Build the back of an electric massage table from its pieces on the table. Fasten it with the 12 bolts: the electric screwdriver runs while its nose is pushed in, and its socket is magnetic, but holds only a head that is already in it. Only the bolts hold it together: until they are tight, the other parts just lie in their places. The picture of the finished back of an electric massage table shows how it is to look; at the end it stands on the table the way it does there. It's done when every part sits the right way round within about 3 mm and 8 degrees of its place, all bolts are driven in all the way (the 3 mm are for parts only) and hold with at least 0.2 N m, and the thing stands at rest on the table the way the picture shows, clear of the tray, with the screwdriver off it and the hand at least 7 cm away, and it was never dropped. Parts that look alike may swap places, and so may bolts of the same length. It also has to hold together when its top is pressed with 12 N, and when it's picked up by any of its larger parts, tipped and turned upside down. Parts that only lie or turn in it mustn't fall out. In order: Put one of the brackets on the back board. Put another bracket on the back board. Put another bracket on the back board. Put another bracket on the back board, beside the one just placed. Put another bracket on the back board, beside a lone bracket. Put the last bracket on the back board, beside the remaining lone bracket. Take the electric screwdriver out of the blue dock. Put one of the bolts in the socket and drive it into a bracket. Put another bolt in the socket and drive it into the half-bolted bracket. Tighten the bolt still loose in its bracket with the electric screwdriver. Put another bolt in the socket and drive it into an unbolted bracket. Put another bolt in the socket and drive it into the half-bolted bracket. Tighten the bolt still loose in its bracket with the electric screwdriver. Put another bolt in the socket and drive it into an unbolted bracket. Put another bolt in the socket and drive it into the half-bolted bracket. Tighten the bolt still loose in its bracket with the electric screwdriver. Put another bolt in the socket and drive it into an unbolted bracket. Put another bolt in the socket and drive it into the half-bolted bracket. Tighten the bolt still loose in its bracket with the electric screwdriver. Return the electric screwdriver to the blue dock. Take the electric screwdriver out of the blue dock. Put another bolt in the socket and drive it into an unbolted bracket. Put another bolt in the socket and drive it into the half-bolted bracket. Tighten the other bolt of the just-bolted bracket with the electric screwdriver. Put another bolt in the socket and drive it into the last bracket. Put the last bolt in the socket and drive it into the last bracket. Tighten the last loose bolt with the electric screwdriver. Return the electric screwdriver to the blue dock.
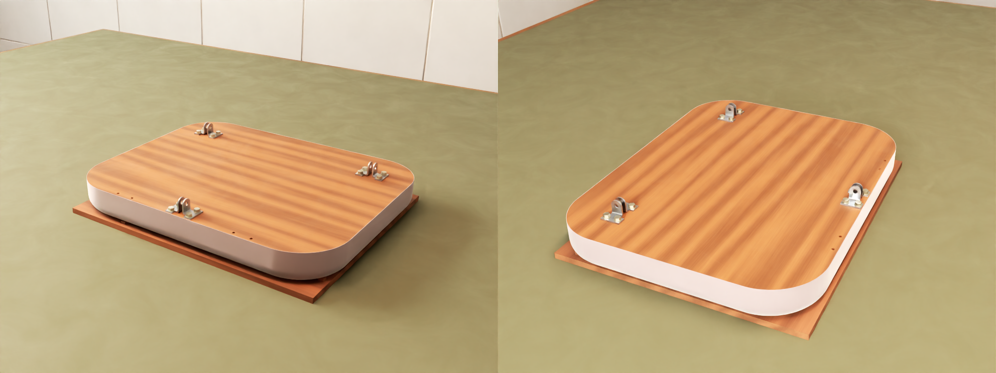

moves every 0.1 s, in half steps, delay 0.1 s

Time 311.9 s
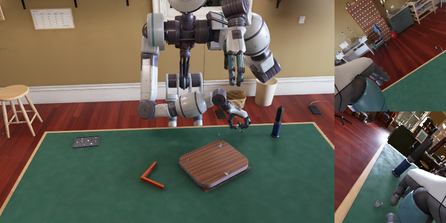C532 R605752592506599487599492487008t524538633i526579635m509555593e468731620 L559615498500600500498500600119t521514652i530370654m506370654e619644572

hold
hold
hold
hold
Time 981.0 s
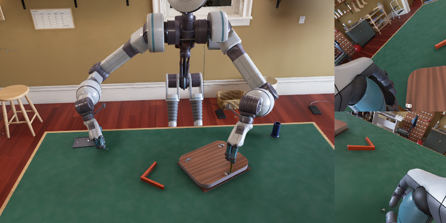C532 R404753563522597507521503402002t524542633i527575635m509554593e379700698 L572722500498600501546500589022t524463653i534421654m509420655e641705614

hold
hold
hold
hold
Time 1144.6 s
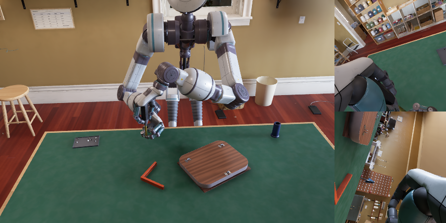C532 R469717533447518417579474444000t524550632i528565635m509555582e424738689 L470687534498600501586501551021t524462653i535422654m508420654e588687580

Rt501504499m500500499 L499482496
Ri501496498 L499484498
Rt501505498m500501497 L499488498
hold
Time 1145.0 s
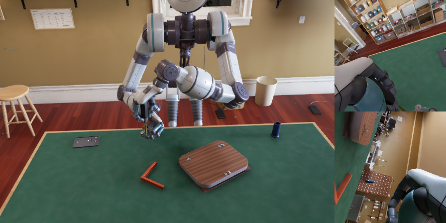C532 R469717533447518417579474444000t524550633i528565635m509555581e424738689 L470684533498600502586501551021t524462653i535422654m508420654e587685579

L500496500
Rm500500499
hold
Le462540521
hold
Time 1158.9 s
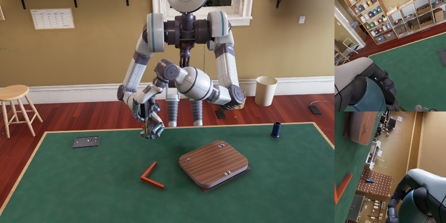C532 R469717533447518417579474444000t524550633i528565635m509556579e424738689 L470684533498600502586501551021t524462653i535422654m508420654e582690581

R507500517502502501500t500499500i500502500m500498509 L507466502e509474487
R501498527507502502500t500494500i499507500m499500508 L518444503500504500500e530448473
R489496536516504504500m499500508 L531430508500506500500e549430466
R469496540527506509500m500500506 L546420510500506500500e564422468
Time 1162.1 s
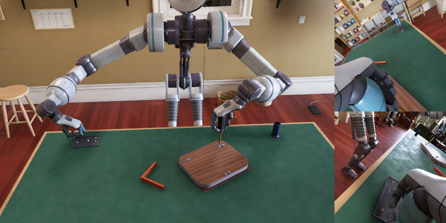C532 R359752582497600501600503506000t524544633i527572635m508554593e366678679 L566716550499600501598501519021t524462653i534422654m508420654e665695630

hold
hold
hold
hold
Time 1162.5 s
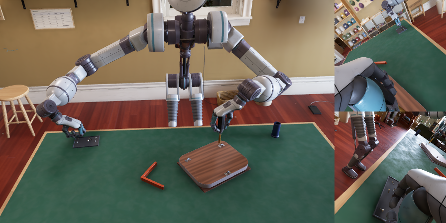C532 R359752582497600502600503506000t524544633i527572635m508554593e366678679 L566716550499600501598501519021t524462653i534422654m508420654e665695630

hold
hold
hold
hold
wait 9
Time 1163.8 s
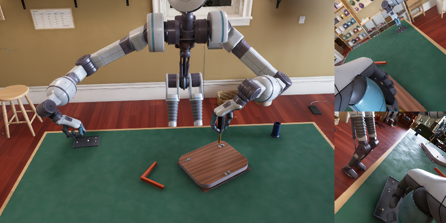C532 R359752582497600502600503506000t524544633i527572635m508554593e366678679 L566716550499600501598501519021t524462653i534422654m508420654e665695630

hold
hold
hold
hold
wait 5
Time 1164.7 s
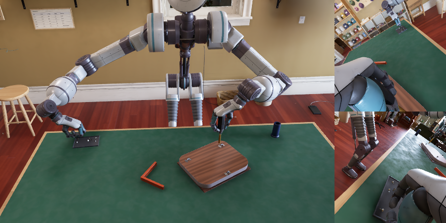C532 R359752582497600502600503506000t524544633i527572635m508554593e366678679 L566716550499600501598501519021t524462653i534422654m508420654e665695630

hold
hold
hold
hold
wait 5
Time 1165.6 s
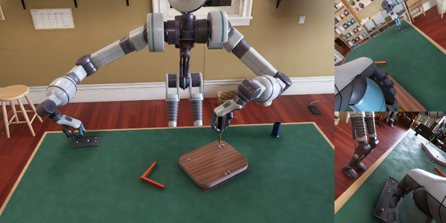C532 R359752582497600502600503506000t524544633i527572635m508554593e366678679 L566716550499600501598501519021t524462653i534422654m508420654e665695630

hold
hold
hold
Lt500474491
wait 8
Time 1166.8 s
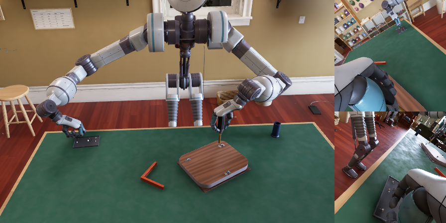C532 R359752582497600502600503506000t524544633i527572635m508554593e366678679 L566716550499600501598501519021t524462653i534422654m508420654e665695630

hold
hold
hold
hold
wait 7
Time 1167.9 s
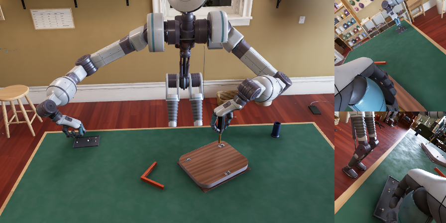C532 R359752582497600502600503506000t524544633i527572635m508554593e366678679 L566716550499600501598501519021t524462653i534422654m508420654e665695630

hold
hold
hold
hold
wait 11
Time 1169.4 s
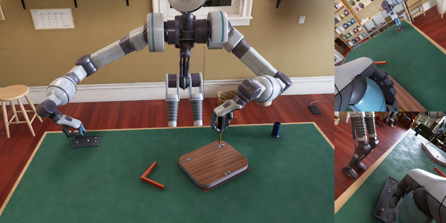C532 R359752582497600502600503506000t524544633i527572635m508554593e366678679 L566716550499600501598501519021t524462653i534422654m508420654e665695630

hold
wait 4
Li498511496
Lt499474491
hold
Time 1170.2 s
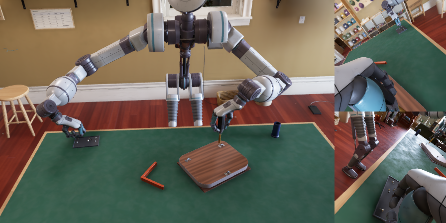C532 R359752582497600502600503506000t524544633i527572635m508554593e366678679 L566716550499600501598501519021t524462653i534422654m508420654e665695630

hold
hold
Lt500474491
hold
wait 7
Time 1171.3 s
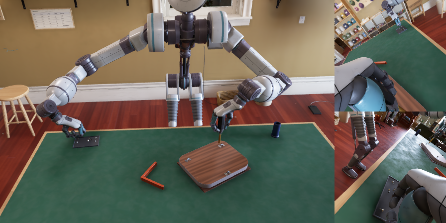C532 R359752582497600502600503506000t524544633i527572635m508554593e366678679 L566716550499600501598501519021t524462653i534422654m508420654e665695630

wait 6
Li498511497
Lt501474491
hold
hold
hold
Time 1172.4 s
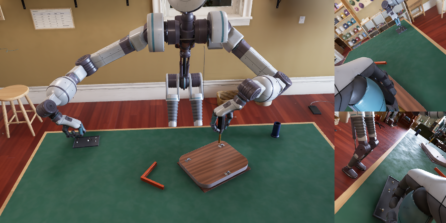C532 R359752582497600502600503506000t524544633i527572635m508554593e366678679 L566716550499600501598501519021t524462653i534421654m508420654e665695630

hold
hold
hold
hold
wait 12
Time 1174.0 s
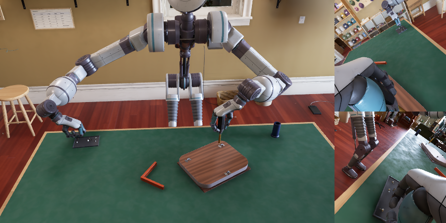C532 R359752582497600502600503506000t524544633i527572635m508554593e366678679 L566716550499600501598501519021t524462653i534421654m508420654e665695630

hold
hold
hold
hold
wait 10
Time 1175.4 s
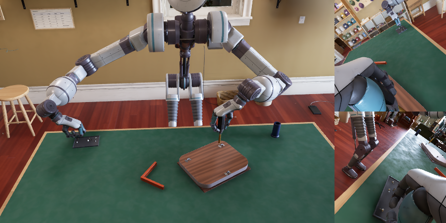C532 R359752582497600502600503506000t524544633i527572635m508554593e366678679 L566716550499600501598501519021t524462653i534421654m508420654e665695630

hold
Li498512496
R501502502500504500500 L502498499
R504506505500510500500 L504502501
R507512509500516500500 L507506502
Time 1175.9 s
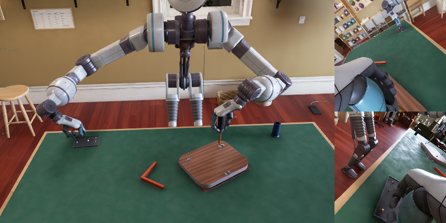C532 R359752583497600502600503504000t524544633i527572635m508554593e366678679 L567716550499600501598501519021t524462653i534422654m508420654e665695630

R507516511500520500500 L507510502499500498500
R508522512500522500500 L506510500
R505524511500522500500 L504510501498500499500
R502522508498516499500 L502508501
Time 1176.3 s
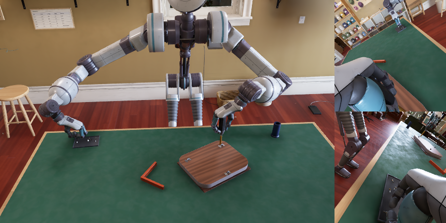C532 R361757585497600503599504488000t524544633i527572635m508554593e367681685 L568719550500600501598500519021t524462653i534422654m508420654e666696631

R501516504498510499500 L501506502
R501512502
R502508499t500502500i500498500 L500502500
Rt500504500i501495500
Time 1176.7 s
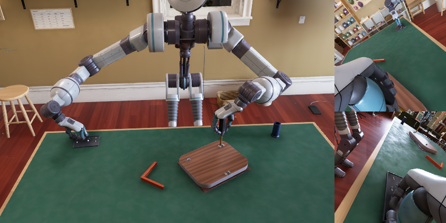C532 R361759586497600502599503483000t524545633i527572635m508554593e368682687 L568720550500600500598500519021t524462653i534422654m508420654e666696632

R500504500
Rt500504501i500496501
Rt500499500i499500500
Rt500501499i500498499m500500498
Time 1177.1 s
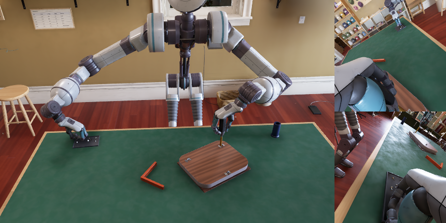C532 R361759586497600502599503483000t524547633i527568636m508554593e368683687 L568720550500600500598500519021t524462653i534422654m508420654e666696632

Rt500502498m500500496
Ri500497499
Rt500503499m500500496
Rt501504498i501496498m500500496
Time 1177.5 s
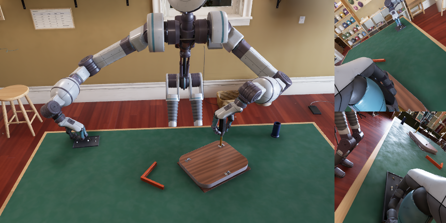C532 R361759585498600502599503484000t524547633i527568635m509554589e368683687 L568720550500600500598500519021t524462653i534422654m508420654e666696632

Rm500500496
Rm500500496
Rm500500496
Rm500500496e525548499 Le494510500
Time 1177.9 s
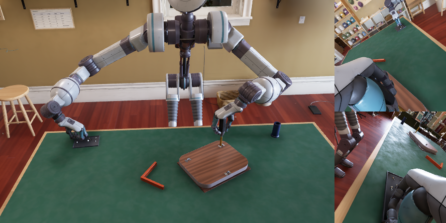C532 R361759585498600502599503483000t524547633i528568635m509554583e368683687 L568720550500600500598500519021t524462653i534422654m508420654e666696632

Rm500500496
Rm500501497
R500504500501500502500
hold
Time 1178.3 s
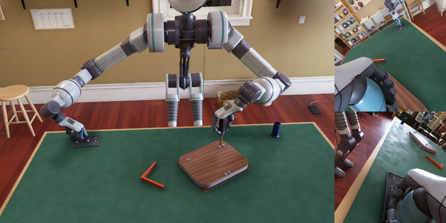C532 R361759585498600502599503484000t524547632i528567635m509555579e371689687 L568720550500600500598500519021t524462653i534422654m508420654e665697632

hold
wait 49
R500500500
R500496500
R504486499502504501500
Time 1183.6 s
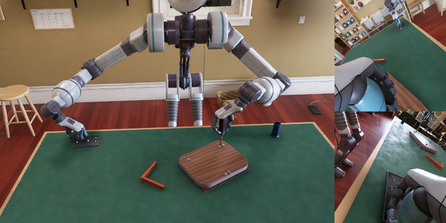C532 R361759585497600502599503483000t524547632i528568635m509555579e371688687 L568720550500600500598500519021t524462653i534422654m508420654e665697632

R509472495503508503500
R520464490506516507500 L501500502
R535464482507528509500
R547470475507536511500 L500502500
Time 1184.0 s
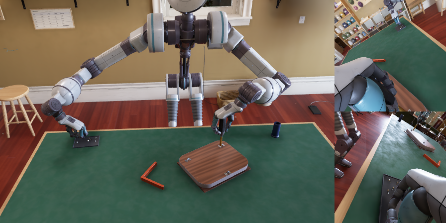C532 R364753584494600506597507475000t524547632i528568635m509555579e370686689 L568720550500600500598500519021t524462653i534422654m508420654e665697632

R555478473507538511500
R554486471505538509500 L500500500
R554490471502540506500 L501500502
R555496473499540504500
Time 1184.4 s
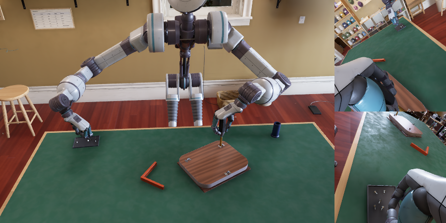C532 R373749579489599512588515454000t524547632i528568635m509555579e370687690 L568721550500600500598500519021t524462653i534422654m508420654e665697632

R555500473497540505500
R551504476495540504500 L500500500
R549504476494540502500
R548506477492540502500 L499500502
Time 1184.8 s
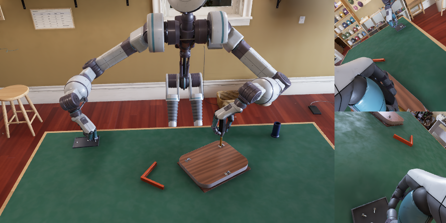C532 R385749573490598515568518429000t524547632i528568635m509555579e374692693 L568721550500600500598500519021t524462653i534422654m508420654e665698633

R548508477492540500500 L499498502
R546510479489540499500
R544512480489538497500
R543514482487538497500
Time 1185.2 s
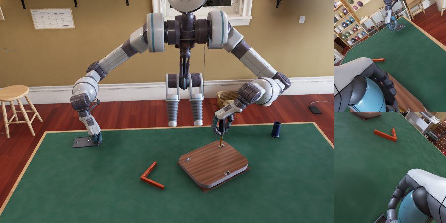C532 R394750569494599513548514413000t524547632i528568635m509555579e377697695 L568721551500600500598500519021t524462653i534422654m508420654e665698633

R540516481487538497500
R537518484486538495500
R535520484486538495500
R530524490486534495500
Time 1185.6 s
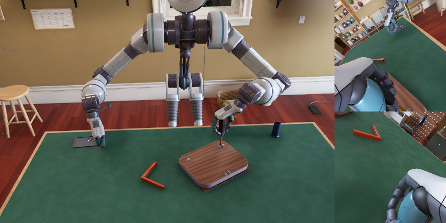C532 R403754564500600505519505402000t524547632i528568635m509555579e389711699 L568721551500600500598500519021t524462653i534422654m508420654e665698633

R525528491487528497500
R515526494491520498500t500502499i500498499
R508518498496510499500t500499500i500499500
R502508499i500501500
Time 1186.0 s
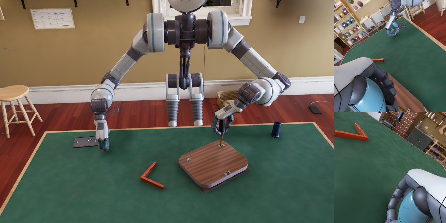C532 R408758562502600498502498400000t524547632i528568635m509555579e397719702 L568721551500600500598500519021t524462653i534422654m508420654e665698633

Rt500499500
R498500501t500499500i500502500
R498496501t500496500i499506500m500499505
R496490501501496496500i499506500m500498509
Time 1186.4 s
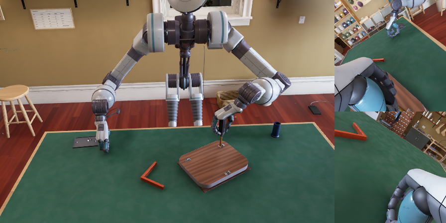C532 R408759562502600497501497400000t524546633i528569635m509555579e398719702 L568721551500600500598500519021t524462653i534422654m508420654e665698633

R494486502502492491500m500498509
R490484503505486486500m500500508 L500498500
R486482504507482481500m500501505
R484482502507482481500t500499501
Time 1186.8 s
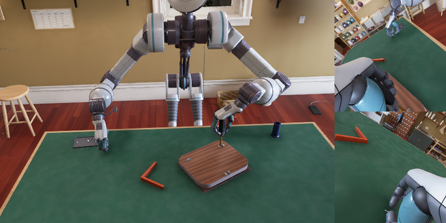C532 R407756562509600499508499400001t524542632i527575635m509553590e393714701 L568721551500600500598500519021t524462653i534422654m508420654e665698633

R484486502507482481500m500501502
R486490502506486484500
R488492501505490488500m500500501
R494496502
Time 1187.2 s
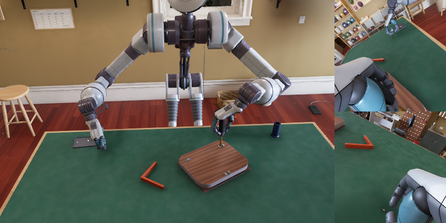C532 R404754563519598505518501402003t524541633i527575635m509554593e388710698 L568721551500600500598500519021t524462653i534422654m508420654e665698633

R498498501501498498500
hold
hold
hold
